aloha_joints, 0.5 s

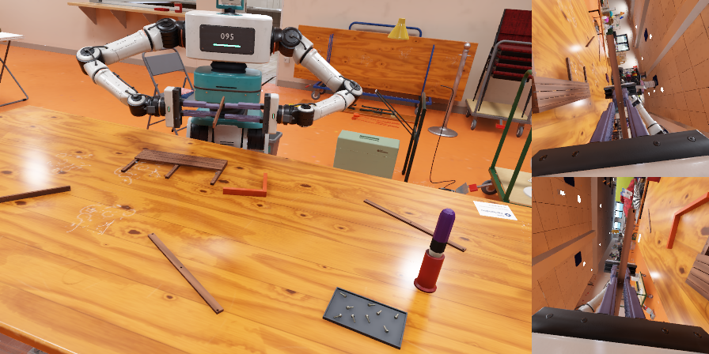R joints 59 56 -88 106 -2 40 -27, 401 -10 190, 0 100 0, 0 0 -100, 15. L joints 33 53 -53 105 -29 48 -5, 400 32 190, 0 -100 0, 0 0 100, 26. Torso joints 319. Base. Camera 1658 132 570, -90 3 -44, 0 100 7
[0.579, 0.927, -0.932, 1.837, -0.510, 0.832, -0.093, 0.20, 1.038, 0.970, -1.532, 1.843, -0.033, 0.698, -0.478, 0.12, 0.319, 0.000, 0.000, 0.000]

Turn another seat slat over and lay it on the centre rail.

[0.647, 0.836, -0.981, 1.779, -0.553, 0.864, -0.054, 0.20, 0.982, 1.070, -1.495, 1.905, 0.000, 0.678, -0.525, 0.00, 0.319, 0.000, 0.000, -0.120]
